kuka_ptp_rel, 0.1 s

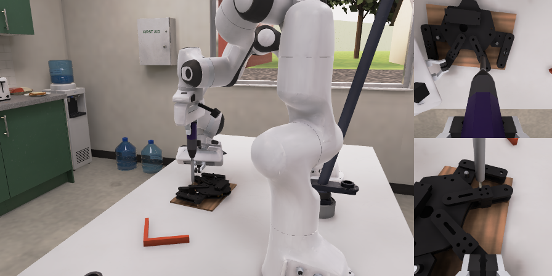R joints 8 28 12 132 82 50 26, 482 -84 66, -14 82 -56, 99 17 0, 5. L joints 31 0 9 130 0 51 40, 459 28 265, 0 0 -100, 0 100 0, 34. Camera 18 1080 545, 33 -91 -26, -94 -34 -1

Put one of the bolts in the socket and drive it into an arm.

R: GRIP(7.7)
L: GRIP(23.9)
